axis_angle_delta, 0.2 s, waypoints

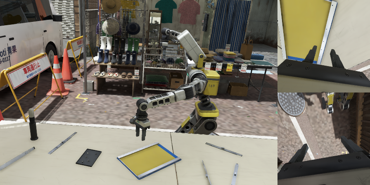R 308 -258 1199, -1 0 -100, 0 100 0, 110. L 437 611 863, 0 0 -100, 66 -75 0, 46. Base. Camera 381 1866 1608, 6 -94 -34, -100 -8 5

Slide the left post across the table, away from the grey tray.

right position: 0.0 0.0 0.0
left position: -0.1 0.0 -2.9
